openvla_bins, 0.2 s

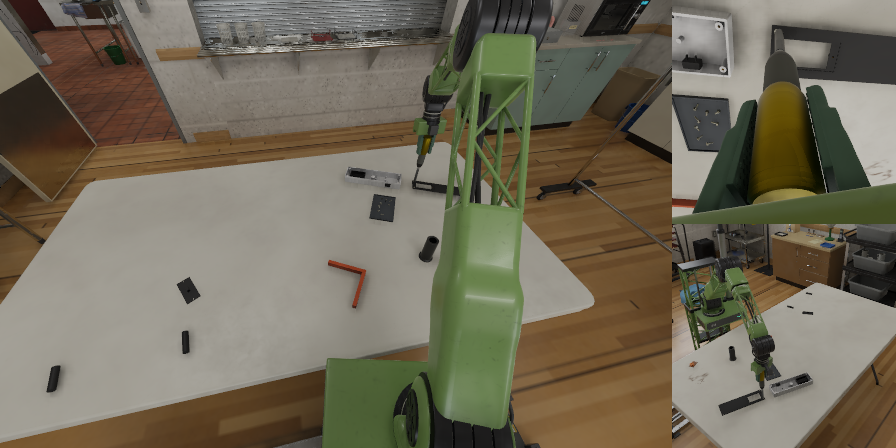R 364 -294 1055, 2 76 64, 99 -11 10, 35. Base. Head 2 48. Camera 747, 0 -67 -74

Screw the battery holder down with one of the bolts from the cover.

128 129 128 128 108 106 3 128 128 128 128 128
